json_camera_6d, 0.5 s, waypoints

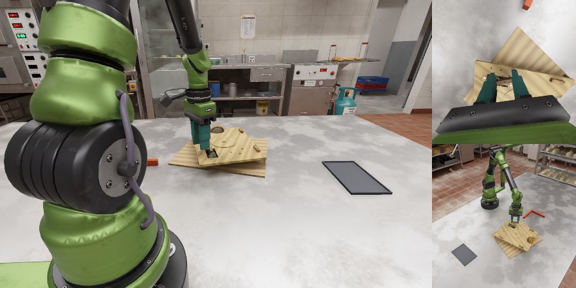R -44 -5 586, 1 90 43, -56 -35 76, 34. Camera 314, -1 -90 -43
{"arm": {"position": [-0.044, -0.005, 0.586], "rotation": [-0.831, 0.246, -0.498, -0.556, -0.347, 0.756], "gripper": 0.034}}

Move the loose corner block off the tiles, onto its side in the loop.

{"arm": {"position": [-0.044, -0.011, 0.593], "rotation": [-0.592, 0.350, -0.726, -0.806, -0.242, 0.541], "gripper": 0.031}}
